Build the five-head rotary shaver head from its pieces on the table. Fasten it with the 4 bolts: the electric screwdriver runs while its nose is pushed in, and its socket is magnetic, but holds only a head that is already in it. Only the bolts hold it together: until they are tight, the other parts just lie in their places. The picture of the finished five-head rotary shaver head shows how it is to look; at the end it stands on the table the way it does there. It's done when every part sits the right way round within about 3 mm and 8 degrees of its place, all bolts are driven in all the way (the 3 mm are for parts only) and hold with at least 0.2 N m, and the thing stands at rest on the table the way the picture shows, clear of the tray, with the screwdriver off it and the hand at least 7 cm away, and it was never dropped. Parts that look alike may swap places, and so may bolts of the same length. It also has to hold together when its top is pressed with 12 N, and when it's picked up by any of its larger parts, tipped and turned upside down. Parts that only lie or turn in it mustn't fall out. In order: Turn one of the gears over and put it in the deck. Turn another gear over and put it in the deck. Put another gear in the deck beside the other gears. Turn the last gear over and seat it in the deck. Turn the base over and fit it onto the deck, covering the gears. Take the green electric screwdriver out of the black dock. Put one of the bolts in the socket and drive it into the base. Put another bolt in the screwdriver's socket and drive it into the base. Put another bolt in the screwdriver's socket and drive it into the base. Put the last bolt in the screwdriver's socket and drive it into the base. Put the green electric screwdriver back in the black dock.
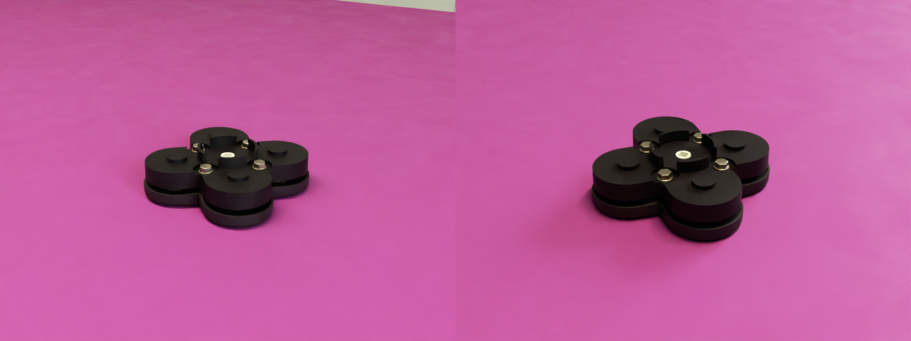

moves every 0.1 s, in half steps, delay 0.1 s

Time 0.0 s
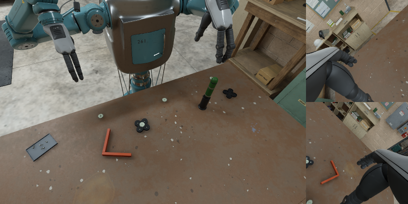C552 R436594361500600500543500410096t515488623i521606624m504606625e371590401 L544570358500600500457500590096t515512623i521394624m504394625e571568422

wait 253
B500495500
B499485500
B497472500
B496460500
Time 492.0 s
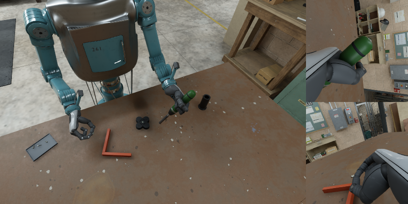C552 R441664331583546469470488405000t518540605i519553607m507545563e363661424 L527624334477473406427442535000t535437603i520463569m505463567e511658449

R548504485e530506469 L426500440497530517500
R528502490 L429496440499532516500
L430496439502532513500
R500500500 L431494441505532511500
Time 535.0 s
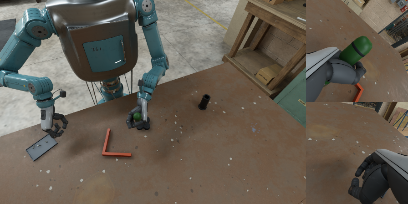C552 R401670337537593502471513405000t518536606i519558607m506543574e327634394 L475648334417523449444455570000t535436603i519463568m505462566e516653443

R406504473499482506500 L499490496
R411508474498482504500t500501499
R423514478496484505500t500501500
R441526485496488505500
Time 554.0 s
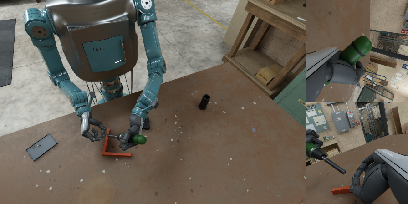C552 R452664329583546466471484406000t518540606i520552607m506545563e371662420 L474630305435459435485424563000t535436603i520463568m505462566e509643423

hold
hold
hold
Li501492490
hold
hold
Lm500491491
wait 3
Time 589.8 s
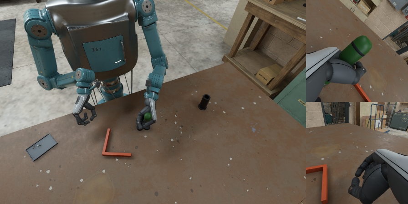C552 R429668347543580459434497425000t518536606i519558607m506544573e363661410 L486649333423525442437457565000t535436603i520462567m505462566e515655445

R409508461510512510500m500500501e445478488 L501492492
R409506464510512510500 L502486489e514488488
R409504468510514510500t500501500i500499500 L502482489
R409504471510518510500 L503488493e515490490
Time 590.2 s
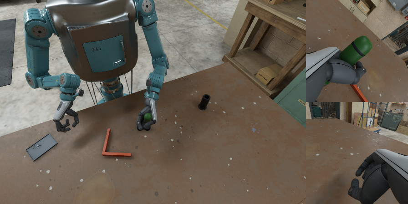C552 R409670339534586461428497431002t517534607i518559608m506544574e351656408 L486647332422524442438456565000t535436603i520462567m505462566e516654443

R407504472510520510500
R404506475511524512500t500502499i500498499m500500499e467480494
R401504474509528513500t501504498i501496498m500500497
R404502475508530514500t501505497i501495497
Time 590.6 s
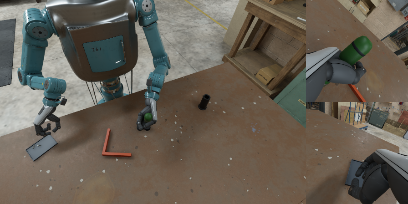C552 R388671334521591463418496443000t518536606i518558607m506544574e343652407 L486646331422524442438457565000t535436603i520462567m505462566e518652442

R410502476509532516500i500497499m500500497e490490485
R423508478509530513500t500503499i500498500m500500497
R443518481507524510500t500501500m500500497
R465534488505514507500t499497502i499502502m500500503
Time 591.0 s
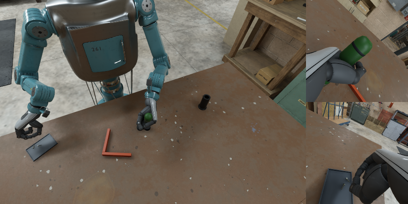C552 R369672329505594467408491461000t518541604i519554606m507544570e340649405 L486646331422524442438457565000t535436603i520462567m505462566e518652442

R483546493t499497502m500500505 Li501492491
R493536497
hold
hold
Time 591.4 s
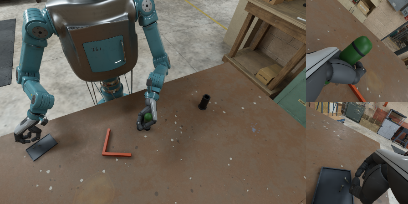C552 R366680328502595468407490465000t518538606i519556608m507544574e341650406 L486646331422524442438457565000t535436603i520462567m505462566e518652442

L500500500
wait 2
Lm501491491
hold
R500502500
hold
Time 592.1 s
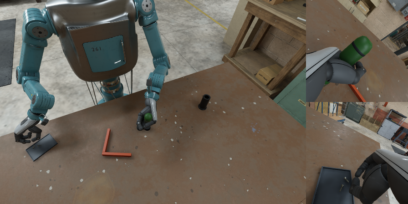C552 R366680328502595468407490465000t518538606i519556608m507544574e341650407 L486646331422524442438457565000t535436603i520462567m506462566e518652442

hold
hold
Lm501490492
hold
hold
Lm500490492
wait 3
Li502492491
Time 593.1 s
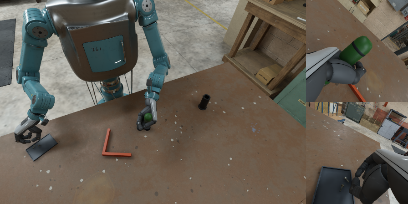C552 R366680328502595468407490465000t518538606i519556608m507544574e341650407 L486646331422524442438457565000t535436603i520462567m505462566e518652442

hold
hold
hold
hold
hold
hold
hold
Li501492491
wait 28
R502502499t500499500i500501500
R501510492500496500500
R501518484
R501520484500496500500
R504518488498496501500
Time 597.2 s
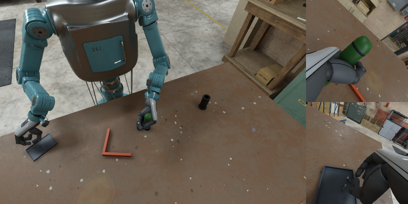C552 R366682326502595468408490463000t517537606i519557608m507544574e341650406 L486646331422524442438457565000t535436603i520462567m505462566e518652442

R503516493
R499512498
R500510500
R501510502
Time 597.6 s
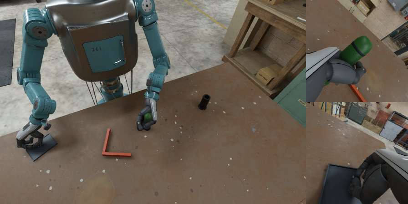C552 R366685324502595467408489462000t517537606i519557608m507544574e342651406 L486646331422524442438456565000t535436603i520462567m505462566e518652442

Rt500499501
R498506501502500499500
R498506501
Rt500498502
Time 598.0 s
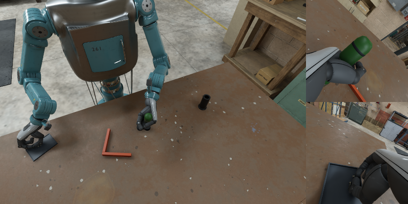C552 R367686324503594467408489462000t518538605i519557608m507544574e342651406 L486646331422524442438457565000t535436603i520462567m505462566e518652442

Re545532532
Rt500497502
hold
Rt500497503
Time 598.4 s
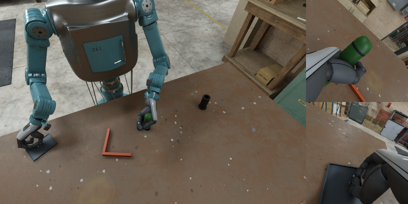C552 R367686324503594467408490462000t518538605i519557608m507544574e348655410 L486646331422524442438456565000t535436603i520462567m505462566e518653442

Ri499501501
Rt499497503
Rt499496503
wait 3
Rt499500502i500498500
Rt500503501i501495500
R498506501
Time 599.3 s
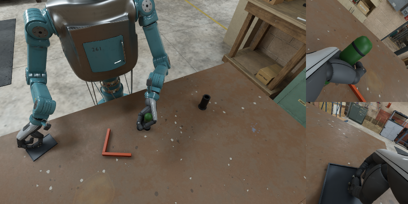C552 R367686324503594467408490462000t518538606i518557608m507544574e348655410 L486646331422524442438457565000t535436603i520462567m505462566e518652442

Rt500503500i501495499
R498504501t500498500i500499499
R498500501t499501499i500498498m500500499
R500494500t500503498i501496497m500500497
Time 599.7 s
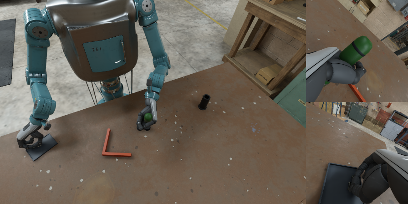C552 R367686324503594467408490462000t518540606i519553608m507544574e348655410 L486646331422524442438457565000t535436603i520462567m505462566e518653442

R500488500t500505497i501495497
R500484500m500500497
R500482500m500500497
R500484500m500500497
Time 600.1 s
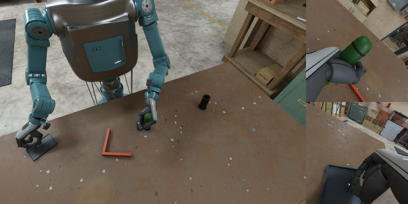C552 R367684324503595468408490462000t518540606i519553607m507544571e348655410 L486646331422524442438457565000t535436603i520462567m505462566e518653442

R500490500m500500497
Rm500500497
Rm500500497
Rm500500497
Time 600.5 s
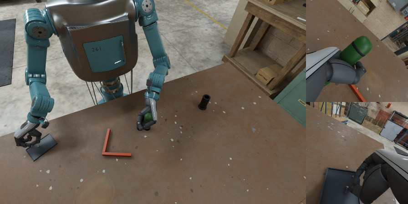C552 R367681324503595468408490462000t518540606i519553607m507544567e348655409 L486646331422524442438457565000t535436603i520462567m505462566e518652442

Rm500500497e573534537
Rm500501498
hold
Rm500501499
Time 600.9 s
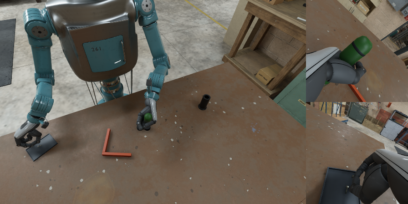C552 R367681324503595468408490462000t518540606i519553607m507544563e357659413 L486646331422524442438457565000t535436603i520462567m505462566e518652442

hold
hold
hold
hold
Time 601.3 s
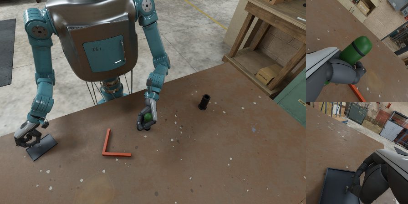C552 R367681324503595468408490462000t518540606i519553607m507545563e357659413 L486646331422524442438456565000t535436603i520462567m505462566e518652442

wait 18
Lm500490493
hold
hold
hold
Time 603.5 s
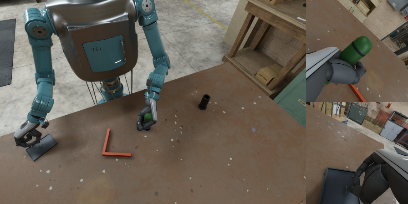C552 R367681324503595468408490462000t518540606i519553607m507545563e357659413 L486646331422524442438456565000t535436603i520462568m505462566e518652442

hold
Lm501491492
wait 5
Lm500491492
hold
hold
hold
hold
Lm501491491
hold
hold
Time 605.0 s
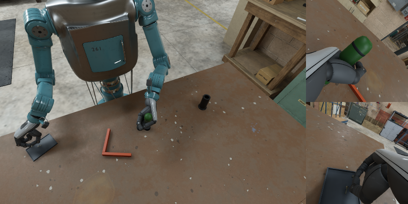C552 R367681324503595468408490462000t518540606i519553607m507545563e357659413 L486646331422524442438457565000t535436603i520462567m505462566e518652442

R503492500499498498500 L500488500
R514476502496494498500 L499464498
R531468505493488493500 L498450490501500504500e509484474
R555474508489482488500 L498456477500498514500m500490492e513480469
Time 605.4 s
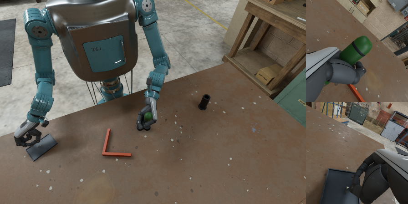C552 R368679324504594466409490460000t518540606i519553607m507545563e357659413 L486643331422524442438456565000t535436603i520462567m506462566e518652441

R572484508484476484500 L499470467501494526500e513480469
R577488509483472483500 L498476460500494532500e509480471
R577488509483472483500 L497478458500494532500e504480470
R579488511483472483500 L496480459500494532500e502480472
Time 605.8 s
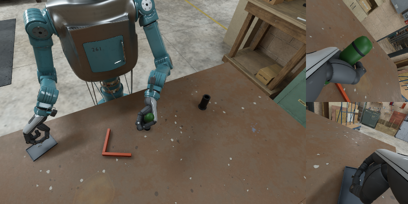C552 R382675326520589459416494446000t518540606i519553607m507545563e358659418 L486635324421510440444446563000t535436603i520462567m505462566e520648435

R579490511483472483500 L496482459501492533500e500482473
R577488509483472483500 L495480457501492533500e499480471
R576486508483472483500 L495480457500494532500e496480471
R576486510482470481500 L496480456500494532500e495478469
